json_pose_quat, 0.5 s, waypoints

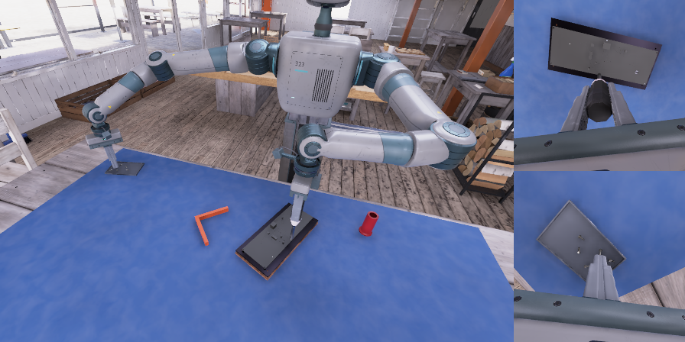R 421 -822 29, 0 0 -100, 78 -62 -1, 0. L 578 48 168, 0 0 -100, -100 6 0, 32. Base. Camera 1121 57 726, -77 -20 -61, -29 96 4
{"right": {"position": [0.421, -0.822, 0.029], "rotation": [0.002, -0.901, -0.434, 0.001], "gripper": 0.000}, "left": {"position": [0.578, 0.048, 0.168], "rotation": [0.000, 0.685, -0.728, -0.002], "gripper": 0.032}, "base": [0.000, 0.000, 0.000]}

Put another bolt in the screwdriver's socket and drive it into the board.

{"right": {"position": [0.422, -0.822, 0.029]}, "left": {"position": [0.576, 0.048, 0.166], "rotation": [-0.002, 0.686, -0.728, 0.001], "gripper": 0.022}}
